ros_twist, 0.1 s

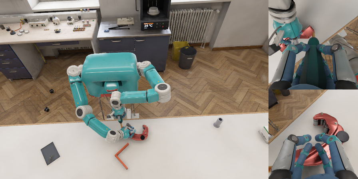R 390 158 825, -49 66 -57, 80 9 -59, 16, tips 0 -15 123, 15 0 123, 0 15 123, -13 0 122. L 348 68 963, 0 0 -100, 6 -100 0, 23, tips 0 19 122, 18 0 122, 0 -17 122, -18 0 122. Base. Camera 956 196 1930, -67 -1 -74, 2 100 -4

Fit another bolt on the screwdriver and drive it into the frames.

right_twist: {linear: {x: 0.002, y: 0.001, z: 0.003}, angular: {x: 0.00, y: 0.00, z: 0.00}}
right_gripper: {position: 0.017}
right_thumb: {thumb_x: 0.000, thumb_y: 0.000, thumb_z: 0.000}
right_index: {index_x: 0.000, index_y: 0.000, index_z: 0.000}
right_middle: {middle_x: 0.000, middle_y: 0.000, middle_z: 0.000}
right_ring: {ring_x: -0.015, ring_y: 0.000, ring_z: 0.004}
left_twist: {linear: {x: 0.000, y: 0.000, z: 0.000}, angular: {x: 0.00, y: 0.00, z: 0.00}}
left_gripper: {position: 0.008}
left_thumb: {thumb_x: 0.000, thumb_y: 0.000, thumb_z: 0.000}
left_index: {index_x: 0.000, index_y: 0.000, index_z: 0.000}
left_middle: {middle_x: 0.000, middle_y: 0.000, middle_z: 0.000}
left_ring: {ring_x: 0.000, ring_y: 0.000, ring_z: 0.000}
cmd_vel: {linear: {x: 0.000, y: 0.000}, angular: {z: 0.00}}
